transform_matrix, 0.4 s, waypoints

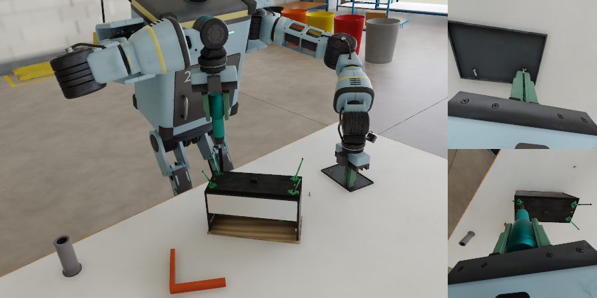R 399 -183 328, 3 -2 -100, 57 82 0, 36. L 544 205 16, 0 0 -100, 95 -31 0, 2. Base. Camera 1143 -685 716, -72 50 -48, 60 80 -7
right matrix: -0.821 0.571 0.025 0.399 0.570 0.821 -0.017 -0.183 -0.030 0.001 -1.000 0.328; gripper: 0.036
left matrix: 0.306 0.952 0.003 0.544 0.952 -0.306 -0.002 0.205 -0.001 0.004 -1.000 0.016; gripper: 0.002
base: 0.000 0.000 0.000

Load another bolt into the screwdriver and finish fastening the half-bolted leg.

right matrix: -0.821 0.570 0.024 0.397 0.570 0.821 -0.018 -0.183 -0.030 -0.001 -1.000 0.328; gripper: 0.000
left matrix: 0.515 0.857 0.002 0.539 0.856 -0.514 -0.059 0.180 -0.050 0.032 -0.998 0.055; gripper: 0.000
